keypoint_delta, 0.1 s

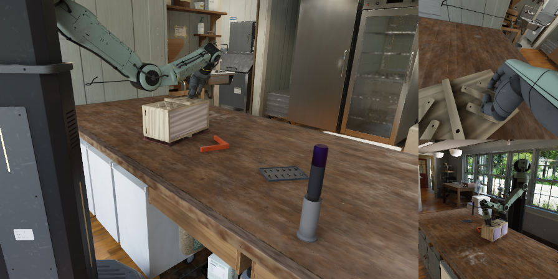R -92 256 1379, -30 95 -11, -12 8 99, 8, tips 23 37 128, 23 76 131, 8 52 90, -13 48 80. Base. Camera 425, 1 32 95, 100 -2 0

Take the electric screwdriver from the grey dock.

R508487503502501498501501507t500500500i500501500m500500500r500500500 B500500500
